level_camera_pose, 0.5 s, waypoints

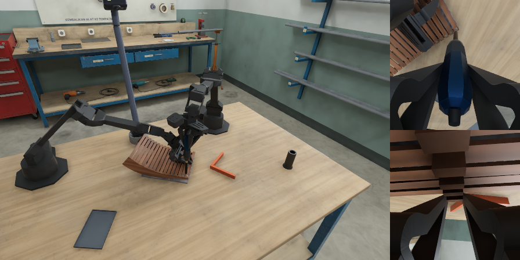R 5 700 806, 69 71 -13, 18 0 98, 17. L -13 535 715, -16 98 -16, 71 0 -70, 27. Camera 751, 2 54 84, 100 -4 0
R501675451569571487518500598017 L497634429484598484571500430027

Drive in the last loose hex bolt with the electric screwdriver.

R501675451569571487518500598007 L497635429484597485571501430017
